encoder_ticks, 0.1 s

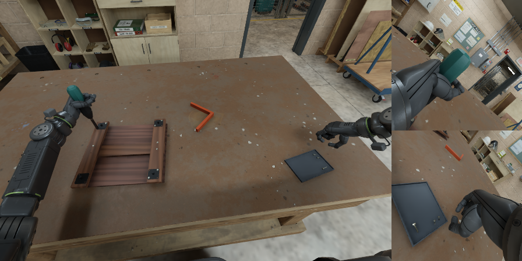R joints 39 81 -57 70 126 -54 -71, 458 -531 69, 0 0 -100, 77 64 0, 5, tips 15 27 91, 15 52 92, 5 37 63, -8 33 55, -18 33 50. L joints 33 32 -14 62 127 -27 -6, 698 296 186, 50 -87 0, -86 -50 -9, 0, tips 12 -37 97, 18 -23 94, 6 -33 65, -8 -32 64, -19 -31 63. Torso joints 685. Base. Camera 130 -12 592, 65 -8 -76, -12 -99 0
2495,2968,1404,2841,3477,1437,1244,5,15,27,91,15,52,92,5,37,63,-8,33,55,-18,33,50,2419,2411,1892,2756,3494,1739,1980,0,12,-37,97,18,-23,94,6,-33,65,-8,-32,64,-19,-31,63,685,0,0,2048

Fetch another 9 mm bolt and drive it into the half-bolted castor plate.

2496,2968,1404,2841,3475,1437,1246,4,15,27,91,16,51,92,5,37,63,-8,34,55,-18,33,50,2415,2403,1905,2753,3477,1732,1988,0,22,-56,88,21,-6,78,6,-34,59,-9,-34,55,-18,-33,50,685,0,0,2048
